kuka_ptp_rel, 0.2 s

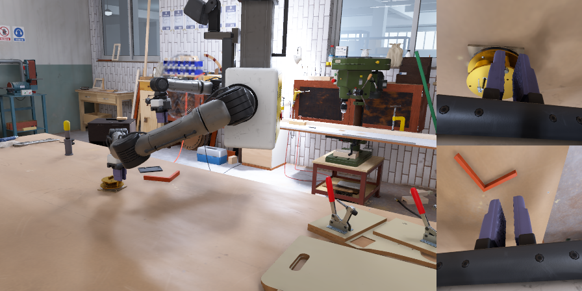R joints 87 60 -83 106 94 -97 66, 489 -330 264, -8 3 -100, -34 -94 0, 14. L joints 64 9 -78 73 63 -89 46, 564 -7 65, 1 1 -100, 25 97 1, 14. Torso joints 316. Base. Camera -160 1422 557, 20 -95 -22, -98 -21 1

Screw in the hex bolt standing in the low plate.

R: PTP_REL {A1 0.00, A2 0.05, A3 0.00, A4 0.03, A5 0.00, A6 -0.01, A7 -0.02}
L: PTP_REL {A1 -1.65, A2 -1.51, A3 3.07, A4 -1.12, A5 -2.68, A6 -2.00, A7 21.72}
L: GRIP(10.9)
